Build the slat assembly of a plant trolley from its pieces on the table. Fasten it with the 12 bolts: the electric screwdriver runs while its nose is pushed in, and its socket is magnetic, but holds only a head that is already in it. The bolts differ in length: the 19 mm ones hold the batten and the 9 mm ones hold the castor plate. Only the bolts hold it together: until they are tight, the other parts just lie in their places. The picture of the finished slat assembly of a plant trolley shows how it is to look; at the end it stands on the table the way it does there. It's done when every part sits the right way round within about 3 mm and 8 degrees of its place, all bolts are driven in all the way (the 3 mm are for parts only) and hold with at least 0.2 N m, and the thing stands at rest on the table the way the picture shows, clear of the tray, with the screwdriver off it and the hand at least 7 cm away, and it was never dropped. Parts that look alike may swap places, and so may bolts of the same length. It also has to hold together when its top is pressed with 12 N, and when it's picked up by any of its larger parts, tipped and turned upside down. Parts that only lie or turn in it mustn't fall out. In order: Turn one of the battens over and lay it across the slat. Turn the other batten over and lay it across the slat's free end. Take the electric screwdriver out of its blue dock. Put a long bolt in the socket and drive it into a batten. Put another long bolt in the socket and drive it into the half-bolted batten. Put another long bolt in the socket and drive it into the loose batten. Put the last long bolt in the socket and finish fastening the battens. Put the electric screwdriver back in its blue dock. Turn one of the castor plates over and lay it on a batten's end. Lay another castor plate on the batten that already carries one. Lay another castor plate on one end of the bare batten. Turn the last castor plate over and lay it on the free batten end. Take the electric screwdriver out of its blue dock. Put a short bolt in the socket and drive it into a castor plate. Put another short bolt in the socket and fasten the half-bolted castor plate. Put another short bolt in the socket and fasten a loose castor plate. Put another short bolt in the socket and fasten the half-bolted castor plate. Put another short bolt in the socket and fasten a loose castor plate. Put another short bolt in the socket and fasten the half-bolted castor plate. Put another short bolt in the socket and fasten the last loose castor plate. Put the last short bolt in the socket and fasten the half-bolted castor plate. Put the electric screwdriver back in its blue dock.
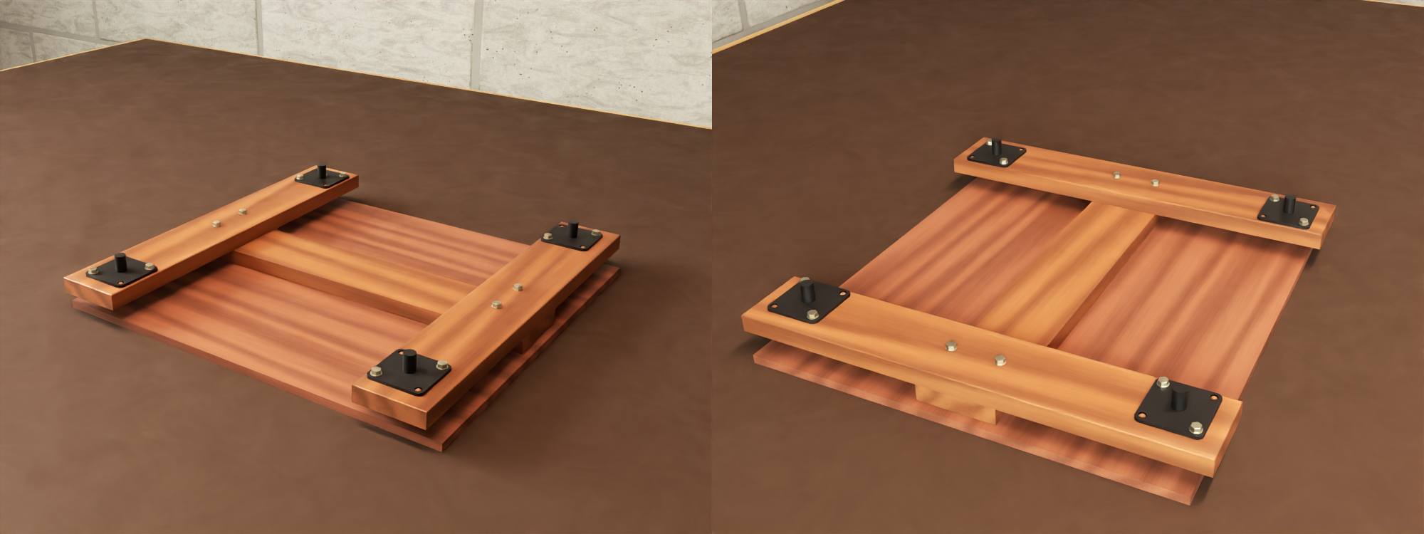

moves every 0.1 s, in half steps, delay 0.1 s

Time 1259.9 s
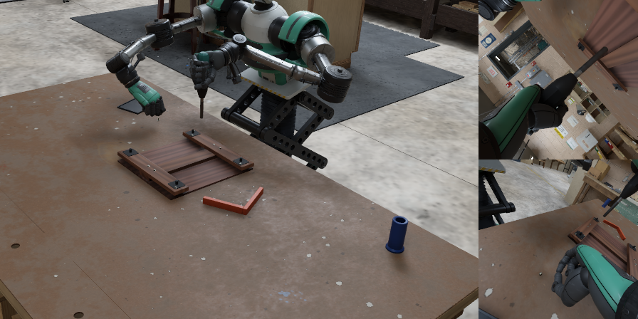C528 R438730762510598519588500452000t518539606i519555607m507542570r490541562l479539557e435680840 L480673700495510401598480493000t537435602i520465572m505466571r491471569l479472567e584678723

R499494495m500501503r500500502l500500502
Rm500501502
Rr500500502
Rr500500502
Lt497493496
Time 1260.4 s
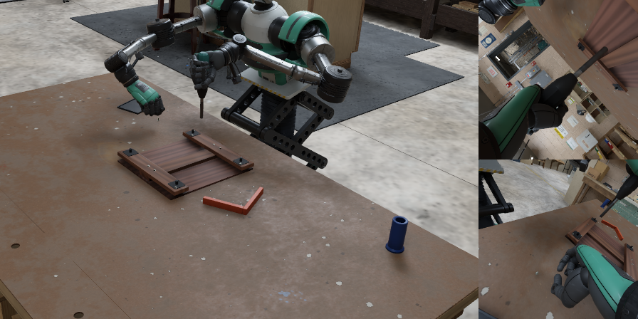C528 R437729760510598519588500452000t517536607i518558608m506543574r490541565l479539560e437679838 L480673700495510401598480493000t537435602i520465572m506466571r491471569l479472567e584678723

Ll498487480
hold
hold
hold
hold
hold
hold
hold
Lt497493495
hold
Lm500489484
hold
hold
hold
Lt497494497
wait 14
R499488502 Lt498494497
R497468505
R490462524499510502500e473484542
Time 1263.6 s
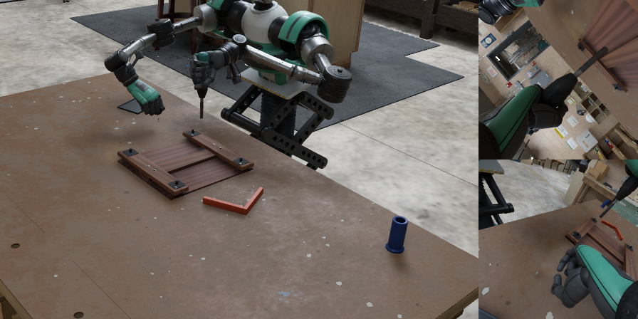C528 R437727760510598519588500452000t517536607i518558608m506544574r490541566l479539560e437679838 L480673700495510401598480493000t537435602i520465572m506466571r491471569l479472567e584678723

R480476556500528500500
R476496583503542499500 Lt497494496
R473508596503548499500
R472510597503548499500e471504641
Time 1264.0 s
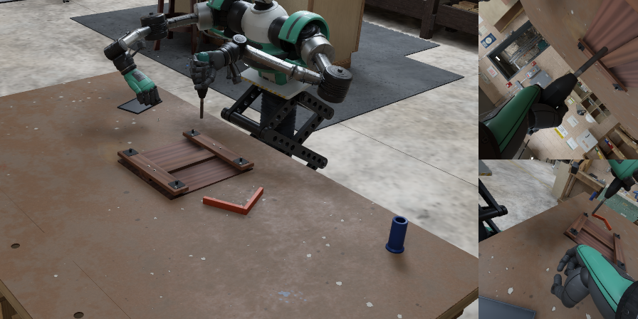C528 R433724773513598517576502435000t517536607i518558608m506544574r490541566l479539560e429678854 L480673700495510401598480493000t537435602i520465572m506466571r491471569l479472567e584678723

R473510596503548499500
R476508595504546500500
R476508595504546500500
R474508594503546499500
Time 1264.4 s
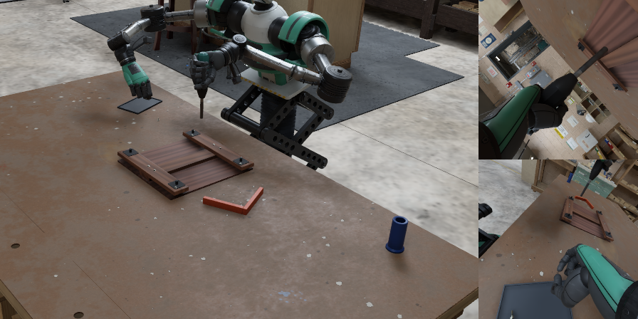C528 R427726792517597514549504413000t517536607i518558608m506544574r490541566l479539560e425679883 L480673700495510401598480493000t537435602i520465572m506466571r491471569l479472567e584678723

R474506594503546499500 Lm499489483
R478510583503540499500 Lr498489482
R484522562502528501500 Ll498487480
R488532535502516501500
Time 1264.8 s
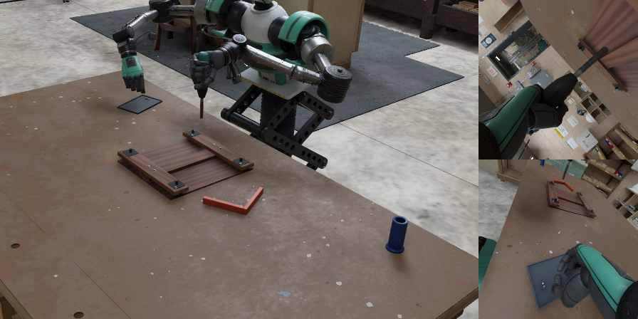C528 R423727809521597510522505403000t517536607i518558608m506544574r490541566l479539560e430676907 L480673700495510401598480493000t537435602i520465572m505466571r491471569l479472567e584678723

R495534513
R498526503e499498497
R500514500
R500502500500500500500 Lr499489482
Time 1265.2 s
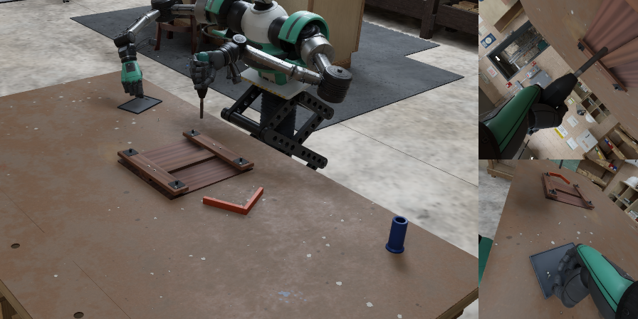C528 R421734813522597509515506401000t517536607i518558608m506544574r490541566l479539560e432676911 L480673700495510401598480493000t537435602i520465572m505466571r491471569l479472567e584678723

R502500501 Lm500489483
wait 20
Lt497495497
Lm500489484
hold
hold
hold
hold
hold
Rt500499500 Ll498487479
R511502502
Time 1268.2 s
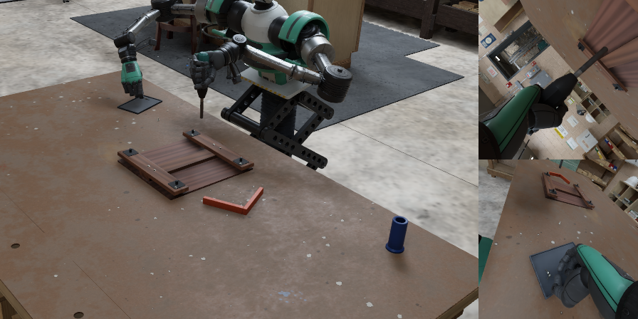C528 R421735813522597509515506401000t517536607i518558608m506544574r490541566l479539560e432675910 L480673700495510401598480493000t537435602i520465572m505466571r491471569l479472567e584678723

R520504502500502500500
R523508504
R523510504500504500500
R518512501
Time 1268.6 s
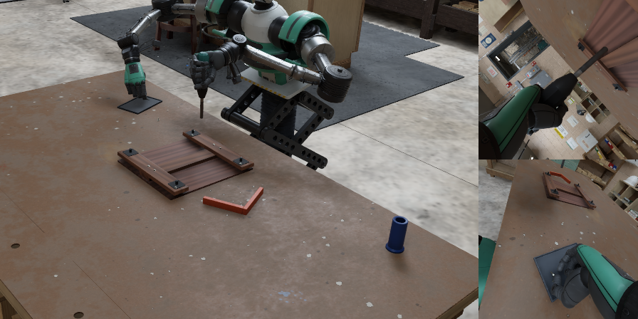C528 R425736814522597509514506401000t517536607i518558608m506544574r490541566l479539560e433675912 L480673700495510401598480493000t537435602i520465572m505466571r491471569l479472567e584678723

R509512501
R503514502
R502514501
R502508501
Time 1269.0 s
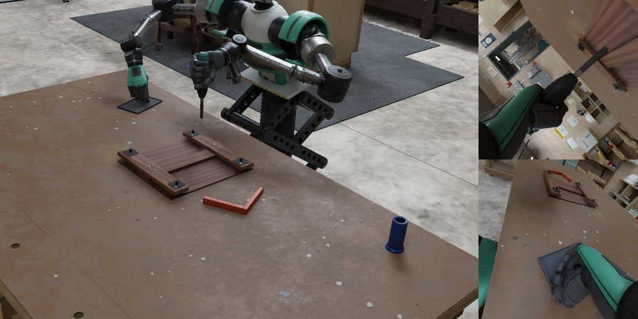C528 R427738814522597509513506401000t517536607i518558608m506544574r490541566l479539560e433676912 L480673700495510401598480493000t537435602i520465572m505466571r491471569l479472567e584678723

Ri500501501
Lm500489483
hold
Ri499502502
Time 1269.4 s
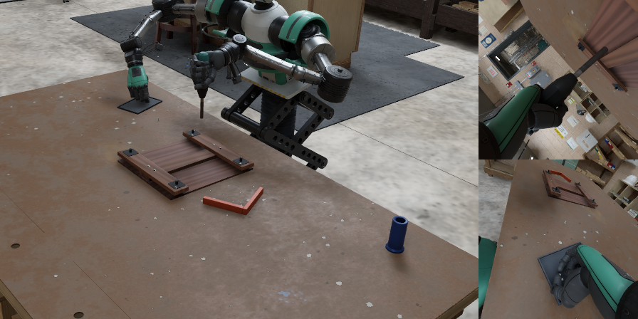C528 R427739814522597508513506401000t518536606i519557607m506544574r490541566l479539560e433676912 L480673700495510401598480493000t537435602i520465572m506466571r491471569l479472567e584678723

Rt500501501i500500502
Rt500504500i500496501
hold
Rt500504500i500496501
Ri501496501
